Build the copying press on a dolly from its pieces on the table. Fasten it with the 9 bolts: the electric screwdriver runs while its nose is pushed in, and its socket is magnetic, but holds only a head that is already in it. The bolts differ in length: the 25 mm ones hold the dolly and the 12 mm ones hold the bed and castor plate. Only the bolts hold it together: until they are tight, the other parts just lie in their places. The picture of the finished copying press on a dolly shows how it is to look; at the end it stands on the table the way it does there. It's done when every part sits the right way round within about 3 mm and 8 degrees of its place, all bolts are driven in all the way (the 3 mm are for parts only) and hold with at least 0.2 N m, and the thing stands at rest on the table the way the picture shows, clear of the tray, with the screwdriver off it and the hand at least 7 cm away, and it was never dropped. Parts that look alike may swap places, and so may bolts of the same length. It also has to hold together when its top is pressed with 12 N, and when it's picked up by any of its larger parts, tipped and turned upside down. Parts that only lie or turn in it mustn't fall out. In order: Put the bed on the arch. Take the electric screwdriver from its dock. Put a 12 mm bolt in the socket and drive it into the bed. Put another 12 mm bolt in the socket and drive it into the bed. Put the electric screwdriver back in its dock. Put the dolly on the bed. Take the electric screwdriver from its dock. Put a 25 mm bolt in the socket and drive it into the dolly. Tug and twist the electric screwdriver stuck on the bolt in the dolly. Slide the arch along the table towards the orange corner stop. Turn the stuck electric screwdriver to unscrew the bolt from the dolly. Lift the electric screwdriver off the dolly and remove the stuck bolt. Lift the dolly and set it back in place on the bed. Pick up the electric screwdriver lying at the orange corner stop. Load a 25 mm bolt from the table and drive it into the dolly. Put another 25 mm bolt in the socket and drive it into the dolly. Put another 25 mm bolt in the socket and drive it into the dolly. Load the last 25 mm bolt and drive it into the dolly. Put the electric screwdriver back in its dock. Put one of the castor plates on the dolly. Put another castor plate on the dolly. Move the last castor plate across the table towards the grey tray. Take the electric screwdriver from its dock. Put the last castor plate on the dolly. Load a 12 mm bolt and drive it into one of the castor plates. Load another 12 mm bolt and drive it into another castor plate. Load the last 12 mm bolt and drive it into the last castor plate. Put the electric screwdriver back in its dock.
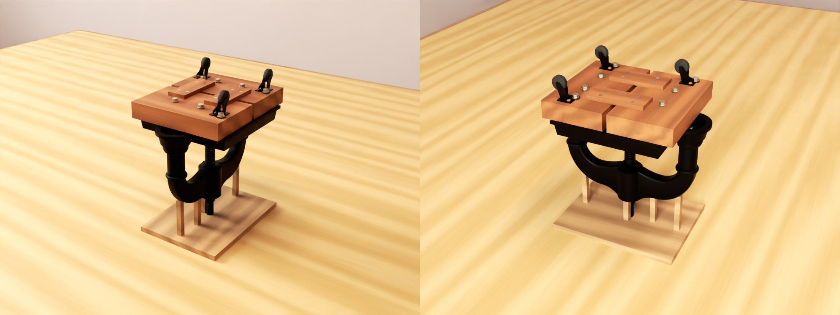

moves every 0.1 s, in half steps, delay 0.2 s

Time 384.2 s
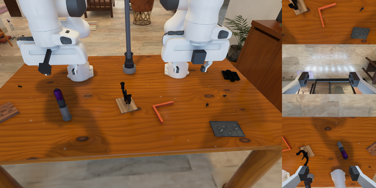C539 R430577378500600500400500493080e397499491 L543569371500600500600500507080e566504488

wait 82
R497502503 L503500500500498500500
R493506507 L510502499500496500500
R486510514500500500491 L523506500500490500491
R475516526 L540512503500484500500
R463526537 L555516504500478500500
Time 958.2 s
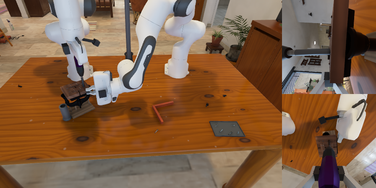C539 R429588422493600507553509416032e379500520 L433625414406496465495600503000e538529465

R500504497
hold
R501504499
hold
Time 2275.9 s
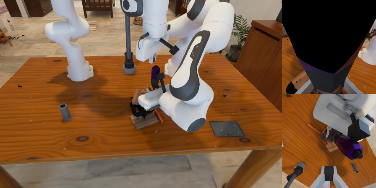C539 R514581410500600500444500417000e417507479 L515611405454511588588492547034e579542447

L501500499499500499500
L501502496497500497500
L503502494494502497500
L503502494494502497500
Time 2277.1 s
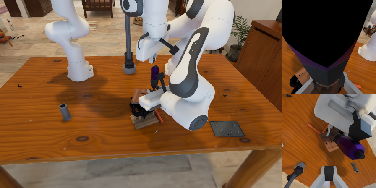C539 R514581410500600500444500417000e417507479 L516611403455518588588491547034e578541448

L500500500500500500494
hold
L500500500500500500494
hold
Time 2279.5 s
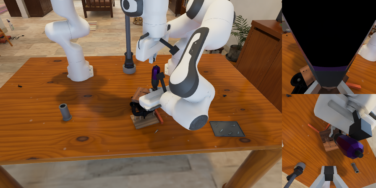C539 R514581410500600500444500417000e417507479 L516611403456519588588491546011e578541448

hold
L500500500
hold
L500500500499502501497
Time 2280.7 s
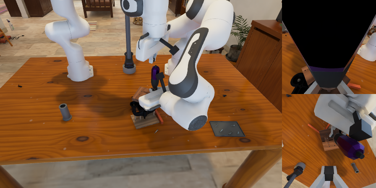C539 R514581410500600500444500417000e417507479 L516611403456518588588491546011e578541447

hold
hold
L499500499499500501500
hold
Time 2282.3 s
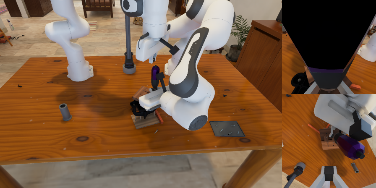C539 R514581410500600500444500417000e417507479 L516611403456518588588491546011e578541448

hold
hold
hold
hold
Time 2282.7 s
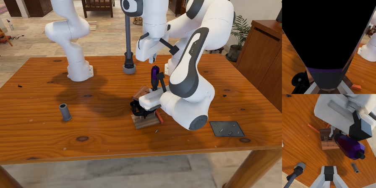C539 R514581410500600500444500417000e417507479 L516611403456518588588491546011e578541447

hold
hold
hold
hold
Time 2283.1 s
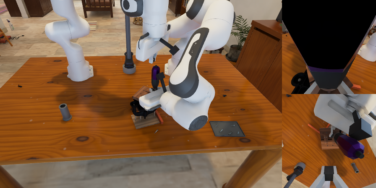C539 R514581410500600500444500417000e417507479 L516611403455518588588491547011e578541448

hold
hold
hold
hold
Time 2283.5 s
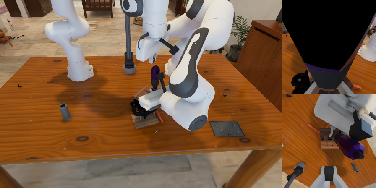C539 R514581410500600500444500417000e417507479 L516611403456518588588491546010e578541447

hold
hold
hold
hold
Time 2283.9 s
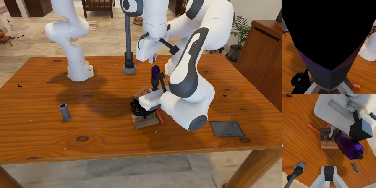C539 R514581410500600500444500417000e417507479 L516611403456518588588490546011e578541447

hold
hold
hold
hold
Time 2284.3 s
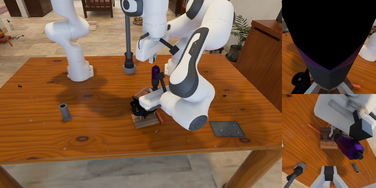C539 R514581410500600500444500417000e417507479 L516611403456518588588490546011e578541448

hold
hold
hold
hold
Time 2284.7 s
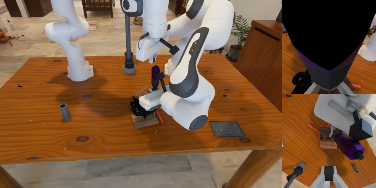C539 R514581410500600500444500417000e417507479 L516611403455518588588491547011e578541448

hold
hold
hold
hold
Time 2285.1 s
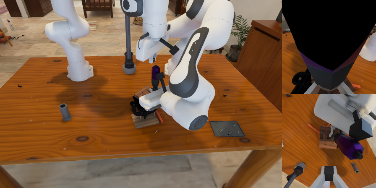C539 R514581410500600500444500417000e417507479 L516611403456518588588491546011e578541448

hold
hold
hold
hold
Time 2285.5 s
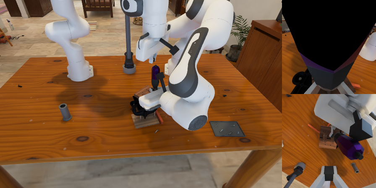C539 R514581410500600500444500417000e417507479 L516611403456519588588491546011e578541447

hold
hold
hold
hold
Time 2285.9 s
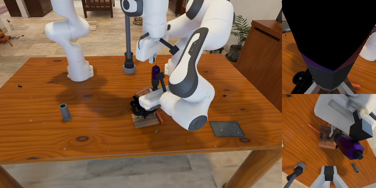C539 R514581410500600500444500417000e417507479 L516611403457519588589491545011e578541447

hold
hold
hold
hold
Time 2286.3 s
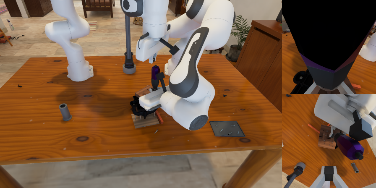C539 R514581410500600500444500417000e417507479 L516611403455519588588491547011e578541448

hold
hold
hold
hold
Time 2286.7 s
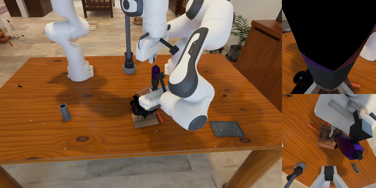C539 R514581410500600500444500417000e417507479 L516611403456519588588491546011e578541447

hold
hold
hold
hold
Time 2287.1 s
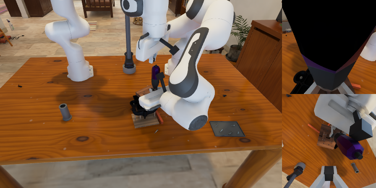C539 R514581410500600500444500417000e417507479 L516611403456519588588491547011e578541448

hold
hold
hold
hold
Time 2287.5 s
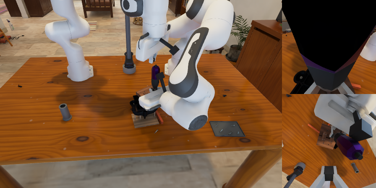C539 R514581410500600500444500417000e417507479 L516611403456519588588491546011e578541448

hold
hold
hold
hold
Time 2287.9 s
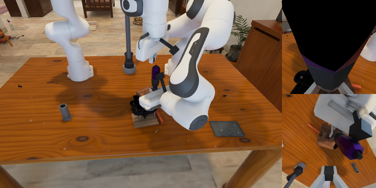C539 R514581410500600500444500417000e417507479 L516611403456518588588492546011e578541448

hold
hold
hold
hold
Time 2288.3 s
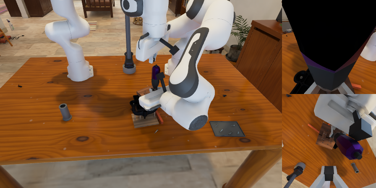C539 R514581410500600500444500417000e417507479 L516611403456518588588492546011e578541447

hold
hold
hold
hold
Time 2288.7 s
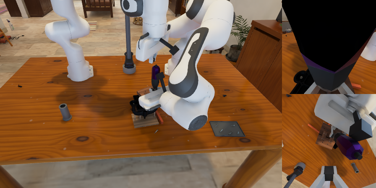C539 R514581410500600500444500417000e417507479 L516611403456519588588492546011e578541447

hold
hold
hold
hold
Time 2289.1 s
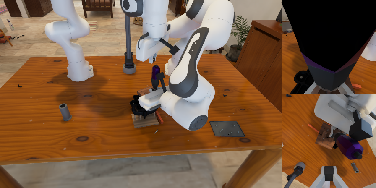C539 R514581410500600500444500417000e417507479 L516611403456519588588492546011e578541448

hold
hold
hold
hold
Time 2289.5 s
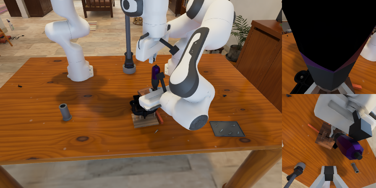C539 R514581410500600500444500417000e417507479 L516611403455518587588492547011e578541448

hold
hold
hold
hold
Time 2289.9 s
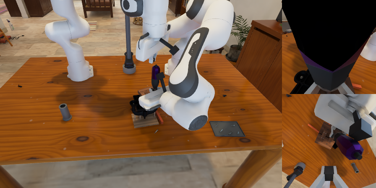C539 R514581410500600500444500417000e417507479 L516611403456518588588492546011e578541447

hold
hold
hold
hold
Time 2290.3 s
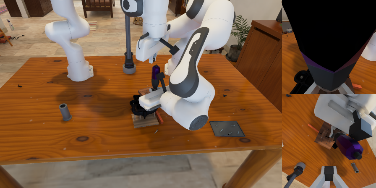C539 R514581410500600500444500417000e417507479 L516611403455518587588492547011e578541448

hold
hold
hold
hold
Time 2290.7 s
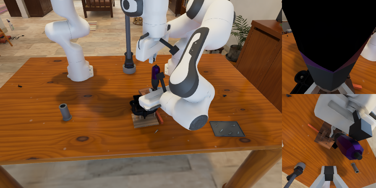C539 R514581410500600500444500417000e417507479 L516611403456519588588492546011e578541448

hold
hold
hold
hold
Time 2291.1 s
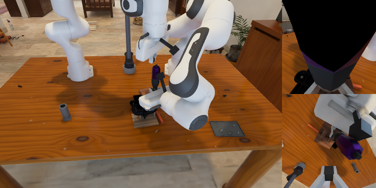C539 R514581410500600500444500417000e417507479 L516611403455518588588492547011e578541448

hold
hold
hold
hold
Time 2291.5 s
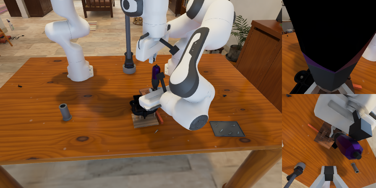C539 R514581410500600500444500417000e417507479 L516611403455519588588492547011e578541448

hold
hold
hold
hold
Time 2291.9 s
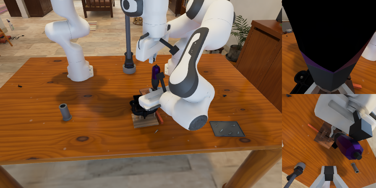C539 R514581410500600500444500417000e417507479 L516611403455519588588492547011e578541448

hold
hold
hold
hold
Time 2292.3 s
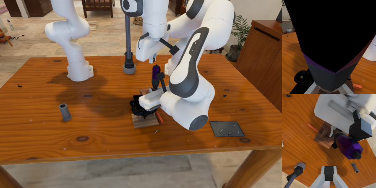C539 R514581410500600500444500417000e417507479 L516611403455518587588492547011e578541448

hold
hold
hold
hold
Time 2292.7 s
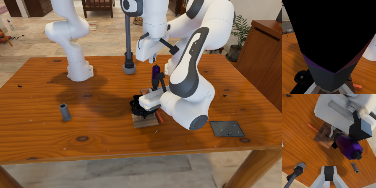C539 R514581410500600500444500417000e417507479 L516611403455518587588492547011e578541448

hold
hold
hold
hold
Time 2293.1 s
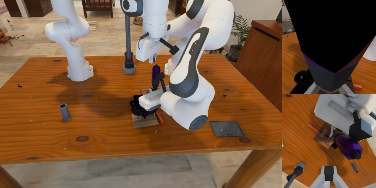C539 R514581410500600500444500417000e417507479 L516611403455519588588492547011e578541448

hold
hold
hold
hold
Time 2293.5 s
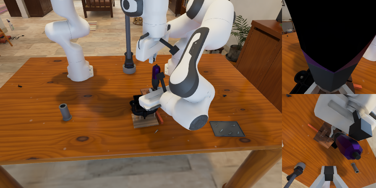C539 R514581410500600500444500417000e417507479 L516611403455518588588492547011e578541448

hold
hold
hold
hold
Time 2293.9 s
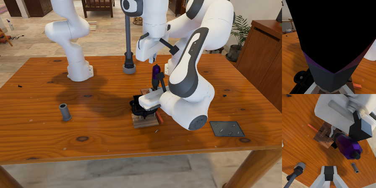C539 R514581410500600500444500417000e417507479 L516611403455519588588492547011e578541448

hold
hold
hold
hold
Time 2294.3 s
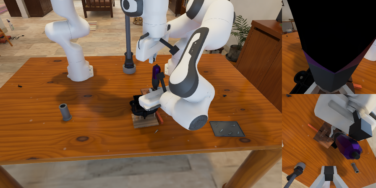C539 R514581410500600500444500417000e417507479 L516611403456519588588492546011e578541448

hold
hold
hold
hold
